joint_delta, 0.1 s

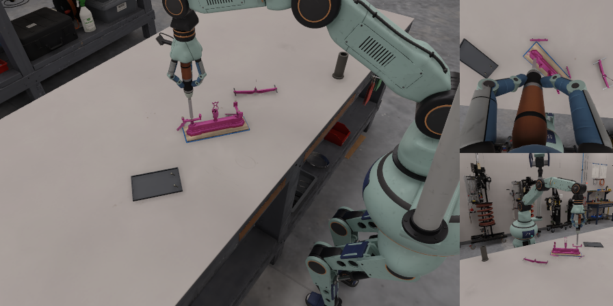R joints -14 45 52 -3 74 127, 624 154 218, 1 -1 -100, -37 -93 0, 22, tips 0 -25 144, 14 7 142, -14 7 142. Torso joints 253. Base. Camera -13 787 836, 42 -55 -73, -80 -60 -1

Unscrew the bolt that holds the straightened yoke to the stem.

R500494512500491656485t501529484i479482482m518484485
